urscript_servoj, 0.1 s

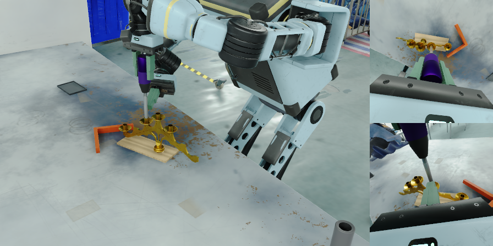R joints 68 30 -65 128 6 -55 45, 485 23 896, 69 63 -34, 67 -74 0, 0. L joints 127 18 -81 89 97 -101 -87, 511 47 1012, 0 0 -100, 34 -94 0, 36. Torso joints 376. Base. Camera 1000 1012 1442, -48 -73 -48, -84 54 1
servoj([1.1866, 0.5263, -1.1313, 2.2295, 0.1073, -0.9552, 0.7884]) # right
rq_move(255) # right
servoj([2.2206, 0.3099, -1.4170, 1.5570, 1.6941, -1.7695, -1.5200]) # left
rq_move(170) # left
set_torso([0.376])
set_base([0.000, 0.000, 0.0000])

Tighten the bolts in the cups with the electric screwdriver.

servoj([1.1865, 0.5262, -1.1316, 2.2299, 0.1065, -0.9559, 0.7881]) # right
servoj([2.2126, 0.3117, -1.4202, 1.5625, 1.6870, -1.7636, -1.5180]) # left
rq_move(254) # left
set_base([0.000, 0.000, 0.0001])
